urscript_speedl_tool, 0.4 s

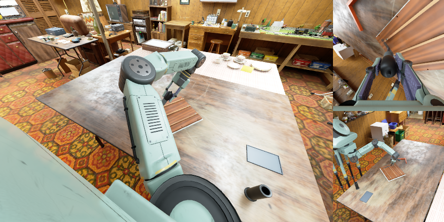R 9 422 512, -57 80 -21, 82 53 -21, 36. Base. Head 28 47. Camera 1338, 0 73 68, 100 0 0

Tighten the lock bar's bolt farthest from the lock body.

speedl(in_tool([-0.001, -0.002, -0.034, -0.01, 0.00, 0.00]), a=5)
rq_move(255)
set_base([0.000, 0.000, 0.000])
set_head([0.00, 0.00])
